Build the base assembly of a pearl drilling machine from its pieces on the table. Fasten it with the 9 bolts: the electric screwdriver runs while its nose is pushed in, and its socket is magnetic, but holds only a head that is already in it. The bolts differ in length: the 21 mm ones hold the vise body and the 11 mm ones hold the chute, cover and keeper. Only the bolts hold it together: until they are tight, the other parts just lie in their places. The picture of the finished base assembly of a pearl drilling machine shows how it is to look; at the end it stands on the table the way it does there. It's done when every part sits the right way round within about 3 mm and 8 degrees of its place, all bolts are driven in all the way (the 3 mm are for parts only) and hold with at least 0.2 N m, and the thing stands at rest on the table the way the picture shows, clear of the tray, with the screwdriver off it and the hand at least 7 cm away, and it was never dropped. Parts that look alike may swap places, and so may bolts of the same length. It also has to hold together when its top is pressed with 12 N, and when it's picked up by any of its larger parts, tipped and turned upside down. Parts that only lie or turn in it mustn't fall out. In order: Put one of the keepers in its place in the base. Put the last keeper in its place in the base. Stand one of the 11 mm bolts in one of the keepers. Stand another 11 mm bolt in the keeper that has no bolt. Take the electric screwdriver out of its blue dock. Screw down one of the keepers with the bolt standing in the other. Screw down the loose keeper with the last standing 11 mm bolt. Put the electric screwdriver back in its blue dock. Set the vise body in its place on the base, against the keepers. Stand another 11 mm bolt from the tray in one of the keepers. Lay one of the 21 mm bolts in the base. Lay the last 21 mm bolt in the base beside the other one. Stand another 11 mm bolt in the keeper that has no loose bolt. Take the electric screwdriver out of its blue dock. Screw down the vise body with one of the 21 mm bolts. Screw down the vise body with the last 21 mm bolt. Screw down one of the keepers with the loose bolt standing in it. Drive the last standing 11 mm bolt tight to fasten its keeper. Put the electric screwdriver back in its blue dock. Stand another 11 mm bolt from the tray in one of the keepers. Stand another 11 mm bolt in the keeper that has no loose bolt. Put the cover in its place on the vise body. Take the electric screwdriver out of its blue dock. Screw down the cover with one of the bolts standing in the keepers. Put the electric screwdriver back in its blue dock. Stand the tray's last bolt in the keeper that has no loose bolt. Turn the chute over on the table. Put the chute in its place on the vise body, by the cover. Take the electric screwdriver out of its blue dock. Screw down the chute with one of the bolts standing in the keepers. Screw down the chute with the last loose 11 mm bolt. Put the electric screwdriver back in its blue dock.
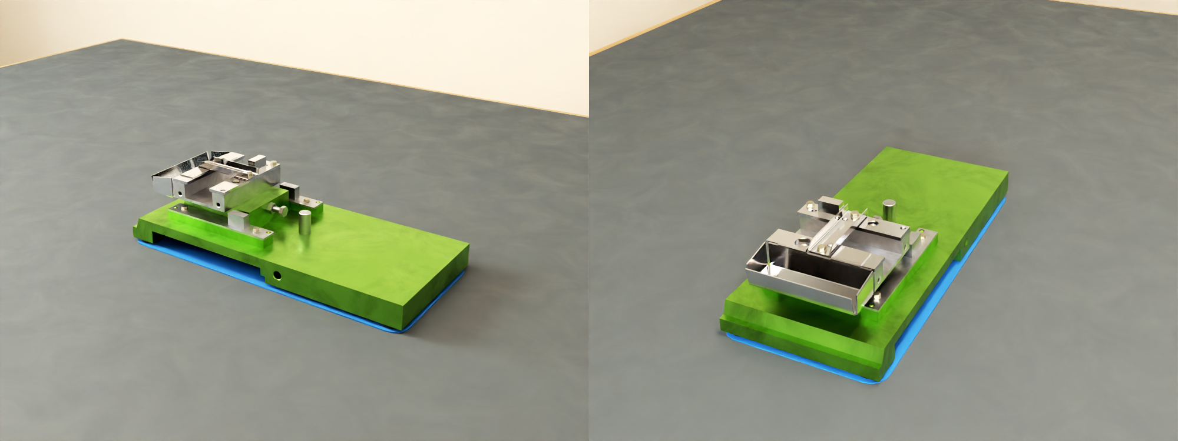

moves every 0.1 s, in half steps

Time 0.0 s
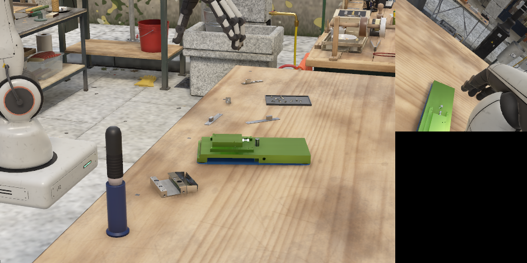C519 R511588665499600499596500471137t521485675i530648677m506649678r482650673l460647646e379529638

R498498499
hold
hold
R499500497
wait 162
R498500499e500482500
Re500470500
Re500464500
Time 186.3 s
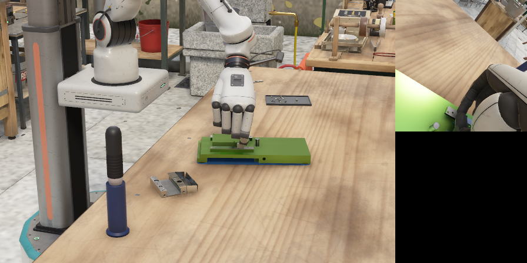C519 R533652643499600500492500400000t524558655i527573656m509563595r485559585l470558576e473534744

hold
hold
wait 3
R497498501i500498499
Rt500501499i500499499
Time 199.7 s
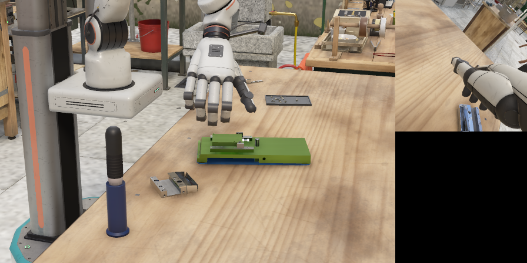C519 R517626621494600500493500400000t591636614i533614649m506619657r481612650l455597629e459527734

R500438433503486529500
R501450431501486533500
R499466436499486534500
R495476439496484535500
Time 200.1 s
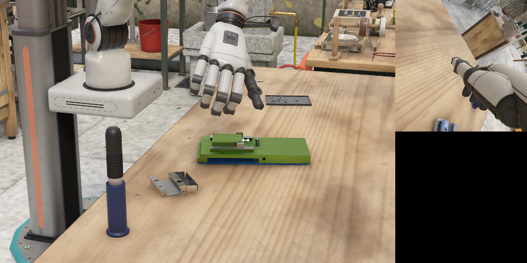C519 R516616606470595500504501400000t591636614i533614649m506619657r481612650l455597629e466537723

R494484441495482537500
R492490442494484534500
R487496444492484534500
R480498448492484536500
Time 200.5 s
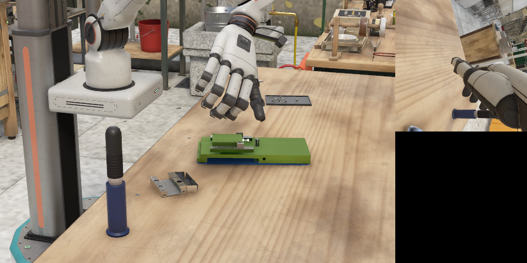C519 R512614592446584492516501401000t591636614i533614649m506619657r481612650l455597629e474550714

R479500448492484536500
R479502448490484535500
R474506448490482535500
R471506451488482534500
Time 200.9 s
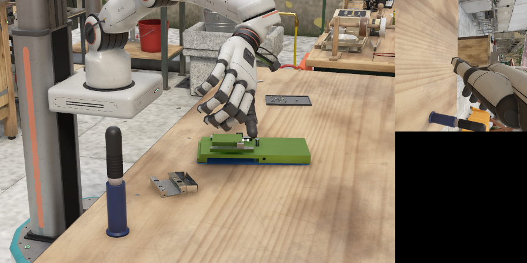C519 R506614582430569482526501403000t591636614i533614649m506619657r481612650l455597629e478561708

R464510452488484534500
R457514452486484533500
R452518449486482533500
R447518450486482533500
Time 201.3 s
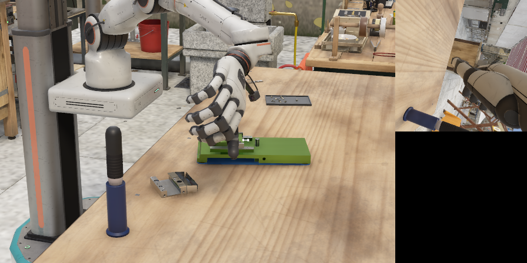C519 R495616568417544466538501408000t591636614i533614649m506620657r481612650l455597629e477564705

R447520450485484531500
R444522448485486526500
R443518454490490520500
R450510464494494508500
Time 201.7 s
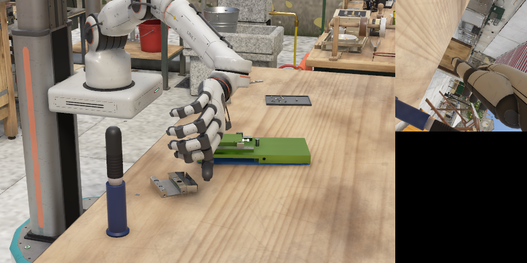C519 R483619557414526457545501411000t591636614i533614649m506620657r481612650l455597629e473568701

R471504481498496504500
R487502495
hold
R499496502
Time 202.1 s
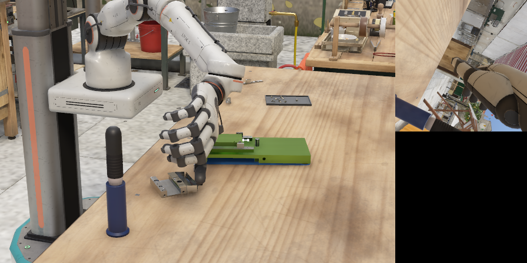C519 R481620555414525456546501411000t591636614i533614649m506620657r481612650l455597629e471568699

hold
hold
hold
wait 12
R486500496
